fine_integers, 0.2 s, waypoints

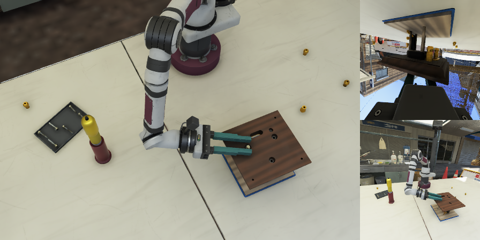R 408 -57 116, 47 88 -10, -88 47 0, 25. Camera 719 -395 1005, -45 21 -87, 43 90 0
40786,-5703,11589,-8912,14938,8043,2462

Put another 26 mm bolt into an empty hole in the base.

40788,-5710,11614,-8894,14951,8026,2562
